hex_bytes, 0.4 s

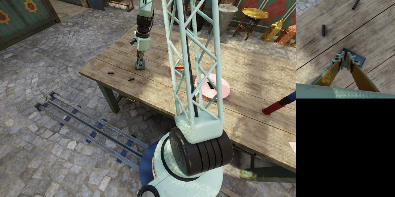R -76 636 753, -16 98 -6, -35 0 94, 10. Base. Camera 664, 0 83 56, 100 0 0

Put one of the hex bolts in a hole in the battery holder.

8027FE7FB800800800FFC800800800
